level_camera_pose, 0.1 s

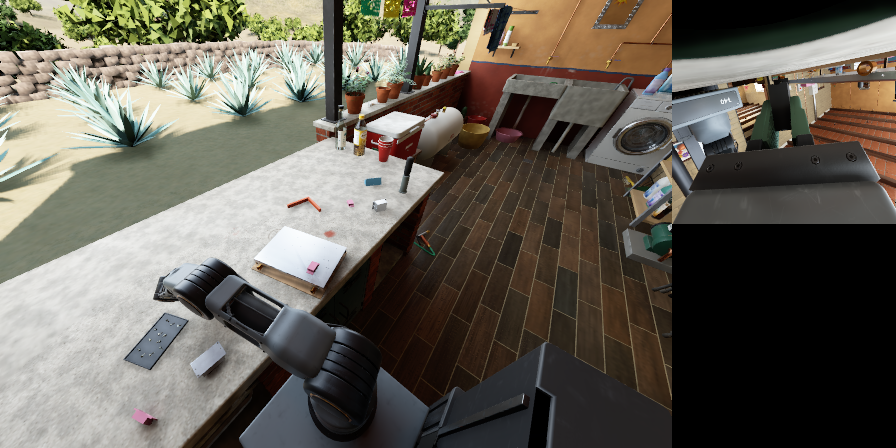R -340 684 411, 90 40 18, -19 0 98, 17. Base. Head -50 42. Camera 733, 0 67 74, 100 0 0
R415671353590540518481500598017 B500500500 E500500

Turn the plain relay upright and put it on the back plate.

R415669353581556516481500598000 E501500
